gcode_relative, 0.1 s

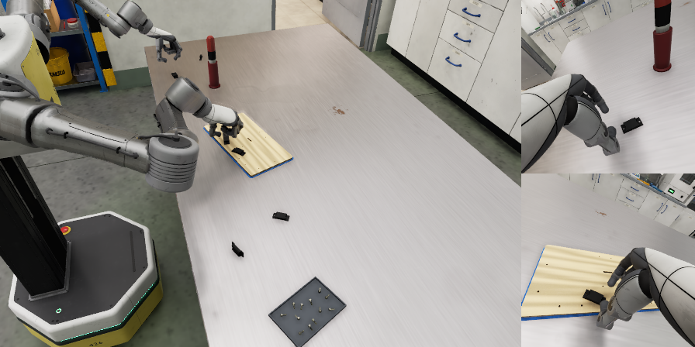R 605 -68 42, 4 21 -98, 98 -19 0, 16, tips 16 28 122, 18 73 123, 7 47 80, -11 44 71. L 503 496 57, 4 -21 -98, -98 -18 0, 15, tips 16 -29 122, 18 -73 123, 7 -47 80, -11 -43 72. Base. Camera 406 -1070 794, 22 70 -67, 95 -30 0

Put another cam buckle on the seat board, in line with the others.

T1 G91 G1 X-0.7 Y-2.6 Z3.8 A0.0 B0.0 C0.0 S16.1
T2 G91 G1 X0.0 Y0.0 Z0.0 A0.0 B0.0 C0.0 S15.0
